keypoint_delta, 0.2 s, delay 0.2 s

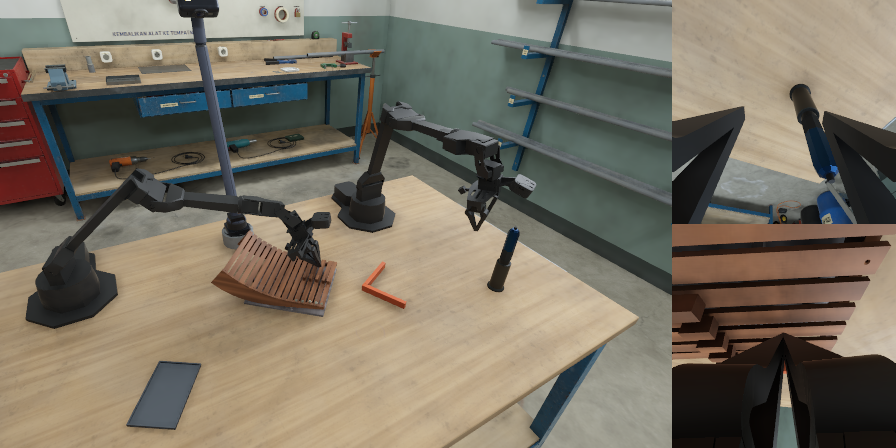R -23 697 862, 56 83 -10, 17 0 99, 0. L 401 527 844, 17 99 -3, 56 -7 82, 55. Camera 751, 2 54 84, 100 -4 0

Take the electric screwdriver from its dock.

R500500500 L572490505482502511537493488
